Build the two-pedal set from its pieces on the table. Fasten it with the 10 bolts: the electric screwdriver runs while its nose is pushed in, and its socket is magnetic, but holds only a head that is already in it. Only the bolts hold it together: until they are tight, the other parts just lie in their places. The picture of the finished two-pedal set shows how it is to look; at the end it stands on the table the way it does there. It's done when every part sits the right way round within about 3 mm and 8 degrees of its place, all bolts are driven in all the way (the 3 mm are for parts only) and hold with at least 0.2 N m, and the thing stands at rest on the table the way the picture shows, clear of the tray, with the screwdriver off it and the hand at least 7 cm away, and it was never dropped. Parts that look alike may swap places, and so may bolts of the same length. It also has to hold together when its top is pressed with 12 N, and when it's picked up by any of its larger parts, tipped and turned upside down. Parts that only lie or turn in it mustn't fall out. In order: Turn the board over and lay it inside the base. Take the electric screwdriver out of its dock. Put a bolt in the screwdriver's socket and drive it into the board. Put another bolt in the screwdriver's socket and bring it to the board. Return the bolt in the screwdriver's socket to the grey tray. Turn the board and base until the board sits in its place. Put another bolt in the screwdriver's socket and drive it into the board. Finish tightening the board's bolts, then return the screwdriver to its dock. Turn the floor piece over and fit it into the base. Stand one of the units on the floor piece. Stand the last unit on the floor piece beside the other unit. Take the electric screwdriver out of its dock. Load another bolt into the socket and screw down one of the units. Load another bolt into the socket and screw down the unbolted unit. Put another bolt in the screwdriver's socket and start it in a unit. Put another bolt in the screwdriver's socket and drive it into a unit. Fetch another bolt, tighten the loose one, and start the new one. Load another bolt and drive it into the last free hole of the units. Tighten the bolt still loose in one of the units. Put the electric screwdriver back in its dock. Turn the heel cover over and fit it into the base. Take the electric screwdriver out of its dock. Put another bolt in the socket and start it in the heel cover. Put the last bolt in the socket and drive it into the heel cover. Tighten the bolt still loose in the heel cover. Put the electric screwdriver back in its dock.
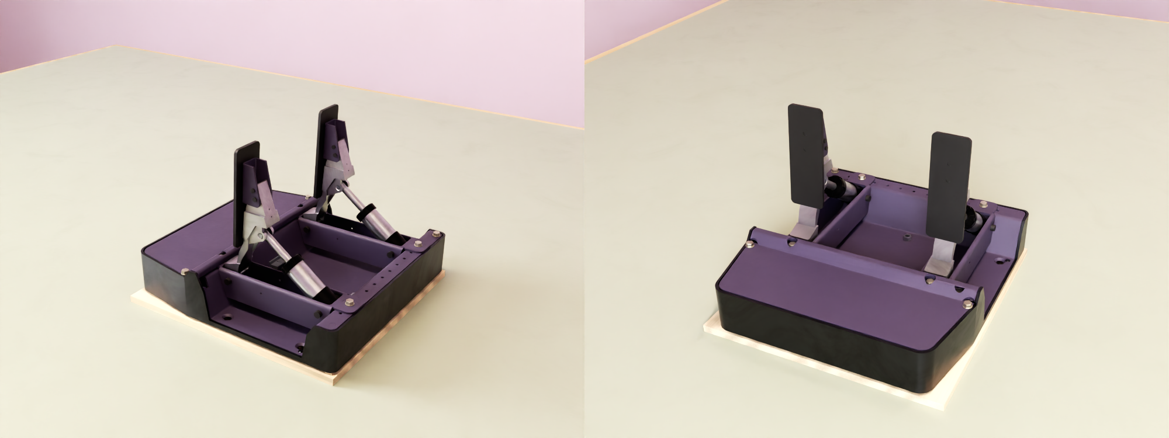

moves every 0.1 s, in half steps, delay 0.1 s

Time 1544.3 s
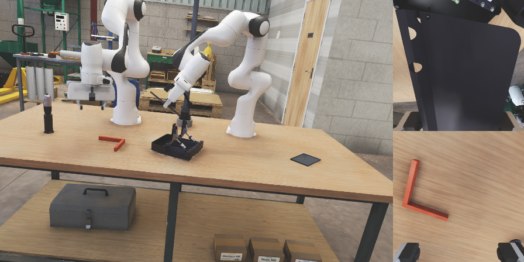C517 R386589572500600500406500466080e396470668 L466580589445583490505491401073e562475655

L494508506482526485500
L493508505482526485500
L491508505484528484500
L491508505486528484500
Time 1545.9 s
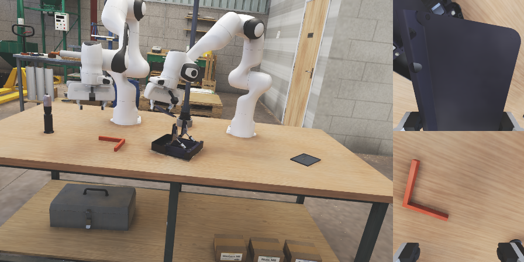C517 R386589572500600500406500466080e396470668 L460588593480598490420478444073e555479651

L497510503497530484500
L495510504497530484500
L494512506497530484500
L496512506497532484500
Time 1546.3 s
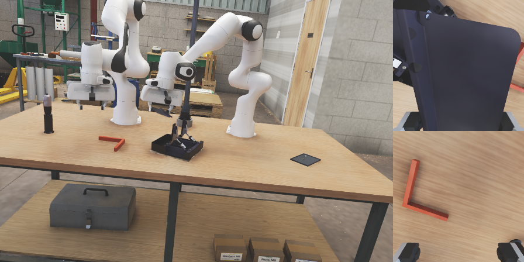C517 R386589572500600500406500466080e396470668 L459590594490599491407488465073e553480648

L499510503499532484500
L499510503501530485500
L497510503501530485500
L497512503501532485500
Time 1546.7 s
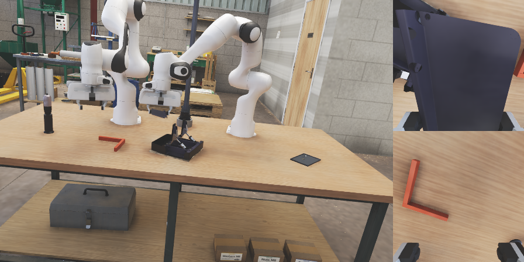C517 R386589572500600500406500466080e396470668 L459593595500600492401499488073e551483645

L499512503501532485500
L501512502503530484500
L499512503503530484500
L499512503503530484500
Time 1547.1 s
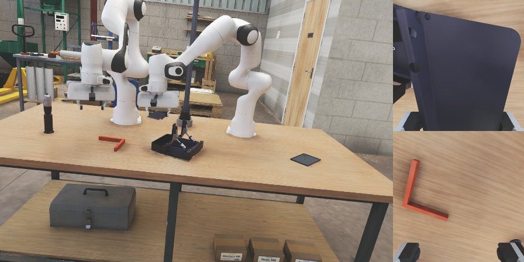C517 R386589572500600500406500466080e396470668 L459596595510599492401511512073e548486642

L501518502504528486500
L503528501504524488500
L504544501504518492500
L506560500502510495500
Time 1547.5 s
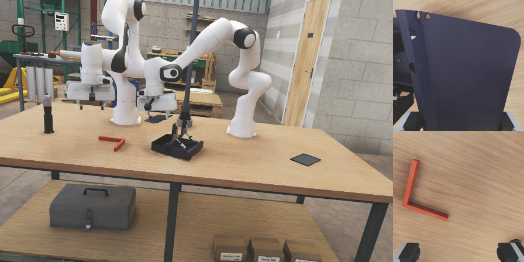C517 R386589572500600500406500466080e396470668 L459601596518598492407520532073e545489639

L506568500501504497500
L504564499
L502546499
L502522499
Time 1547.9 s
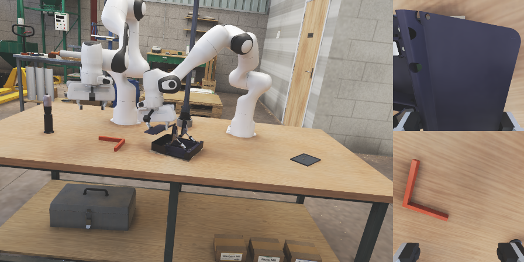C517 R386589572500600500406500466080e396470668 L460614595520598493409521535073e542496634

hold
hold
hold
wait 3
L500504500
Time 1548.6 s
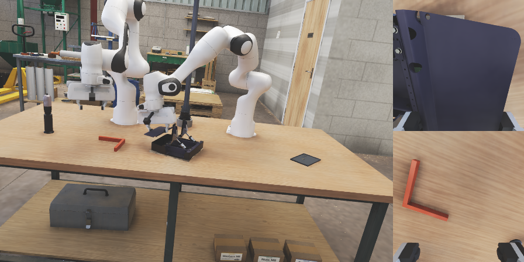C517 R386589572500600500406500466080e396470668 L460616595519598493408521535073e541497633

L500512500
L501514502
L501508502
hold
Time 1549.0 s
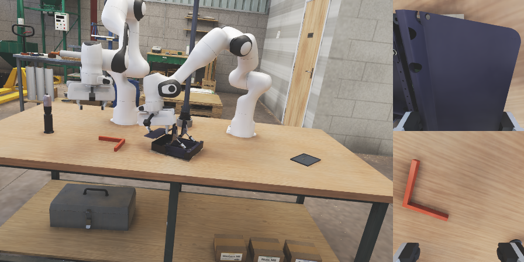C517 R386589572500600500406500466080e396470668 L460618595520598493408521534073e540498632

hold
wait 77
L505500496
L511502494
L520504491
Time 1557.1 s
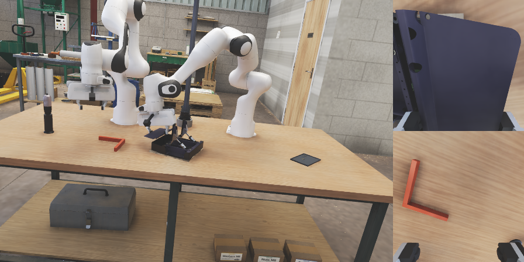C517 R386589572500600500406500466080e396470668 L460618596519598493408521535073e541498632

L526508489499500498500
L528510488
L525512491
L519510493
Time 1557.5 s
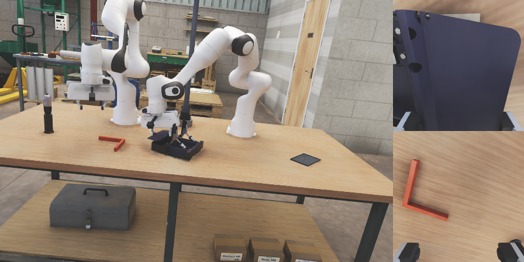C517 R386589572500600500406500466080e396470668 L465620593520598492409522534073e542497632

L513508495
L509506497
L505506496
L504504499
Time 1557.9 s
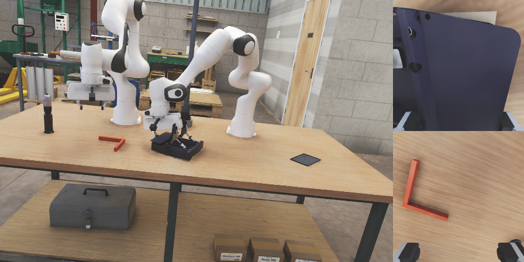C517 R386589572500600500406500466080e396470668 L469622592520598492409522534073e543497631

L504502499
L504502499
L506502498
hold
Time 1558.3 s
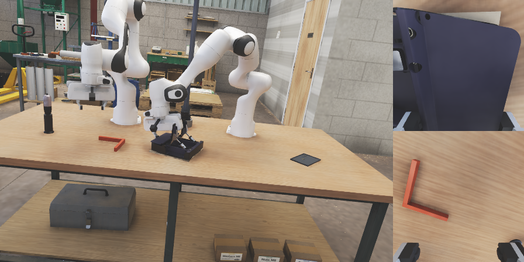C517 R386589572500600500406500466080e396470668 L469623592521597492409523534073e543498631

L504504499
hold
L504504499
L504506499
hold
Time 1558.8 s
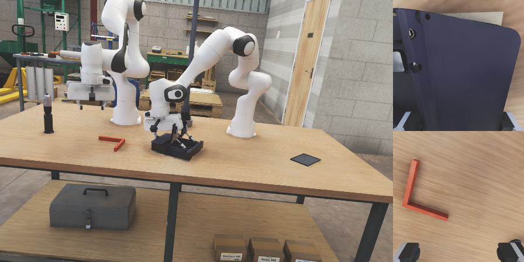C517 R386589572500600500406500466080e396470668 L469623592522597492409523534073e543498631

hold
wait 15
L502504499501500504514
hold
hold
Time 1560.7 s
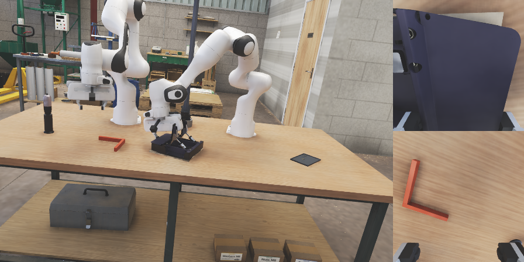C517 R386589572500600500406500466080e396470668 L469623592522597492409523535073e543498631

hold
L504504501501500502500
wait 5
L502502499
hold
L502498499
L500490500
L496480501501500502460
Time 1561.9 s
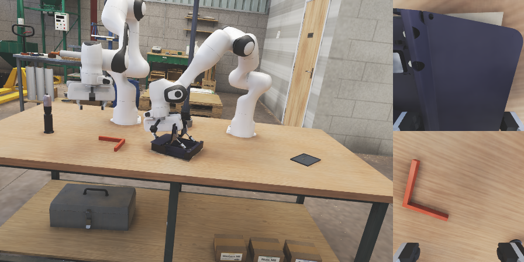C517 R386589572500600500406500466080e396470668 L469623592522597492409523535080e543498631

L491470503501500502460
L485466505501498502460
L479470505500498500460
L478476503500500500460
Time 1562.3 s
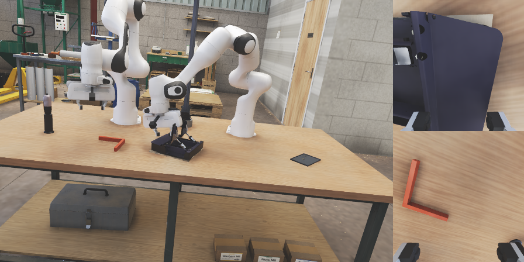C517 R386589572500600500406500466080e396470668 L468619592521598492409522535058e544496632

L476480498500502500464
L477482489
L482486485500500500500
L486490484
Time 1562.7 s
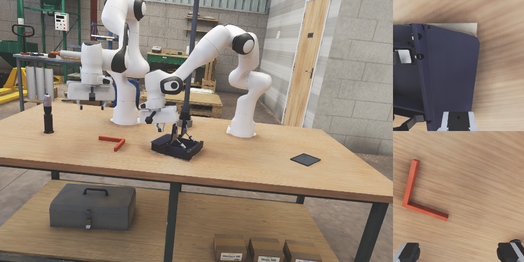C517 R386589572500600500406500466080e396470668 L463613592521597492409522535000e543496633

L489494487
L490498491
hold
hold
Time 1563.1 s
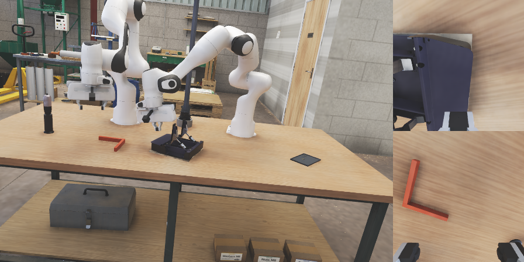C517 R386589572500600500406500466080e396470668 L460612589521598492409522535000e542497632

hold
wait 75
R503500501500498500470 L502496499
R512504504500496500500 L506488500500498500500
R528506507500492500500 L515476499498494501500
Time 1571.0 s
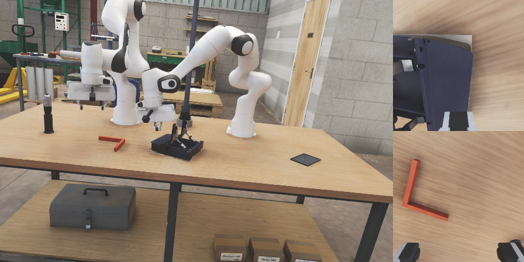C517 R386589572500600500406500465078e396470668 L460611589521598492409522535000e542497632

R547510513500484500500 L527460497497484503500
R563514518500478500500 L542452492495472504500
R581520520500474500500 L557450487494456506500
R591524523500474500500 L569456486492444507500
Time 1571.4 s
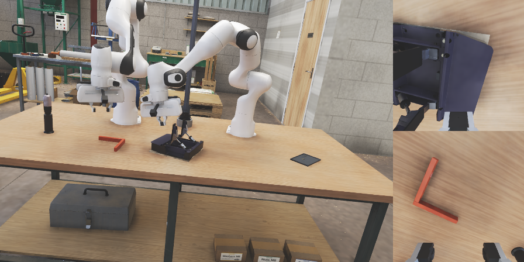C517 R397592576500600500411500454050e398470669 L467603588519598492404521519000e547491636

R595524524500472500500 L578466486490438508500
R593524525500472500500 L578474488491436510500
R595524522499472498500 L581478489493434509500
R595526522499472498500 L583478488492434507500
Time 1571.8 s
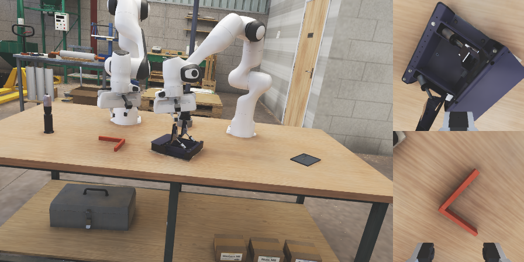C517 R417597581499600500423499436050e401470668 L483596585516598493405513472000e555481645

R595524524500470500500 L587482489494434506500
R593522525500470500500 L585486489494434508500
R591522523499472498500 L584490486494434506500
R591522523499472498500 L582492486494434506500
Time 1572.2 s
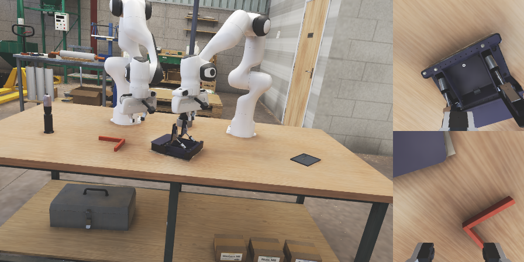C517 R438602586499600500439499421050e406471664 L502592583513599495430505429000e562475655

R593522525500472500500 L584490486494434506500
R591522523500472500500 L586490487494434506500
R581520520501474497500 L586492487496434506500
R569518516501478497500 L586496487496434506500
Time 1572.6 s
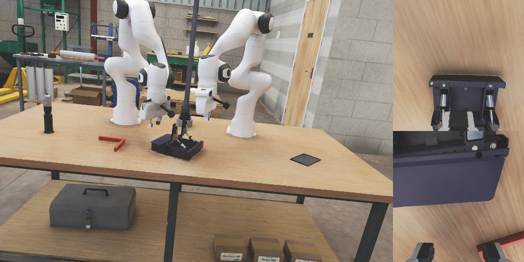C517 R457607591499600500456499410050e411473659 L520590580510599496473498404000e567472662

R546512511499486498500 L585496488496434506500
R528506507499492498500 L585496489498434505500
R511502502 L585496489498434505500
L585498488498434505500
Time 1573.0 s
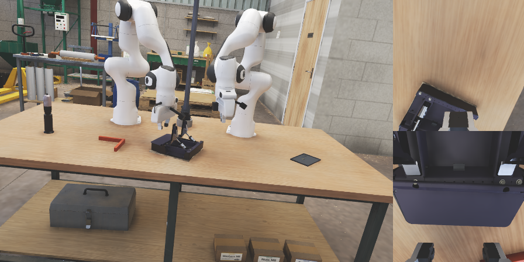C517 R466609593500600500465500406050e415475655 L538589577506600497523496403000e571470667

R498500501500500500500 L582498486499434504500
L580500487500434506500
L581500489499434504500
L581500491499436504500
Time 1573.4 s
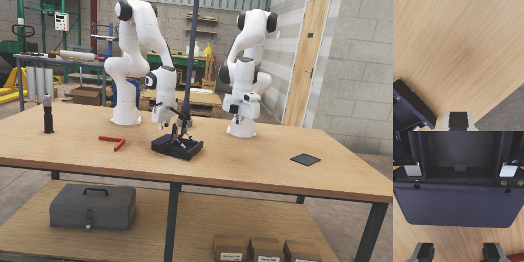C517 R466609594500600500465500406050e415475655 L556589575503600499568497427000e574470669

L574500489501442504500
L564500488501450502500
L544500491501466502500
L526500495500480500500
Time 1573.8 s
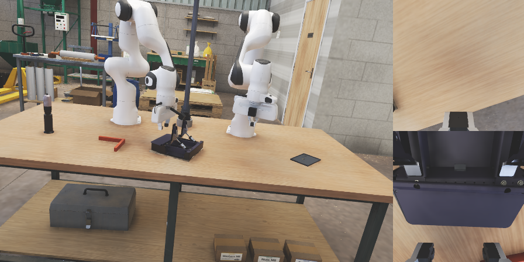C517 R466609594500600500465500406050e415475655 L571589573500600500592500460000e576470669

L510502499500492500500
hold
hold
L500500500
hold
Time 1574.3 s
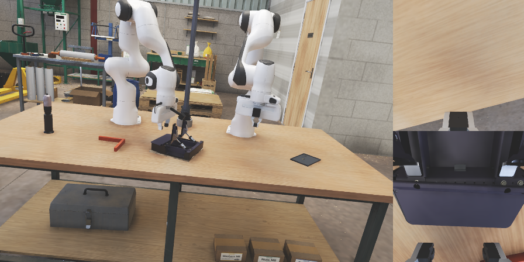C517 R466609594500600500465500406050e415475655 L573589572500600500594500466000e577470668

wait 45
R502504499
R503512497500502500500
R503520497
R502530495500504500500
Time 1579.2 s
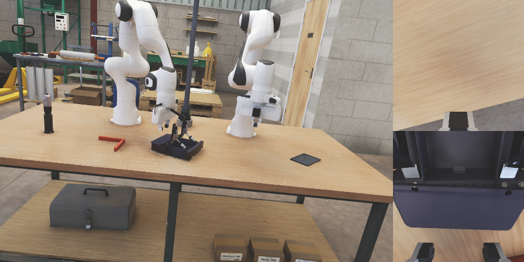C517 R466611593500600500464500407050e415476654 L573589572500600500594500465000e577470668

R502536495499504498500e520516472
R503538497499504498500
R501534497
R500528500500502500500
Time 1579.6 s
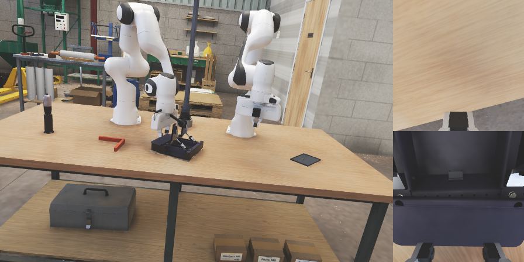C517 R467618592501600500462500408050e419479648 L573589572500600500594500465000e577470668

R500518500
R500512500
R500508500
hold
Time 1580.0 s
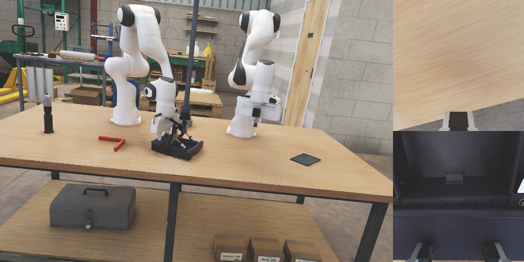C517 R467622592501600500461500408050e421481644 L573589572500600500594500465000e577470668

R502502499
R500504500
R501506502
hold
R501508504
hold
R502508506
R503508508
hold
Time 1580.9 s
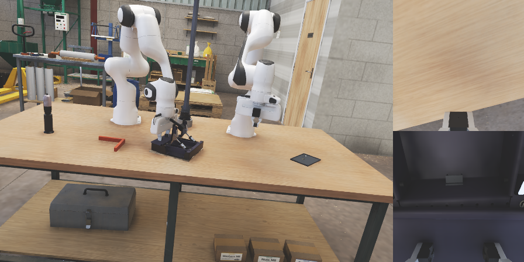C517 R467622592501600499461500408050e421482644 L573589572500600500594500465000e577470668

R501508504503496501500
R501508504503494501500
R499508503500494500500
R501508502500494500500
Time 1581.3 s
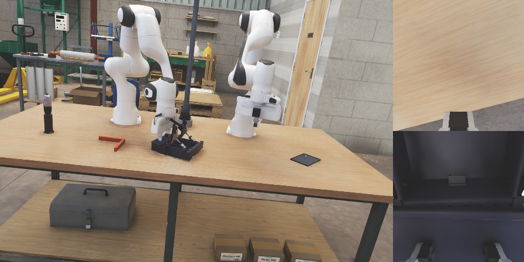C517 R467622593501600500462500407050e421482644 L573589572500600500594500465000e577470668

R500508500503494501500
hold
R502510499
R504510501
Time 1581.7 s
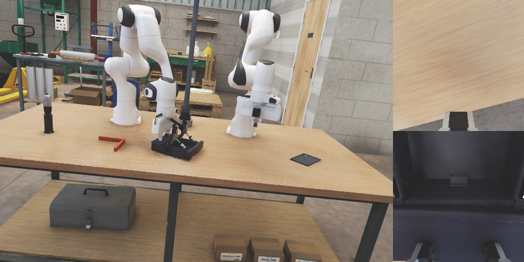C517 R467622593501600500465500406050e421482644 L573589572500600500594500465000e577470668

R506510500
R506510500502500499500
hold
R504512501
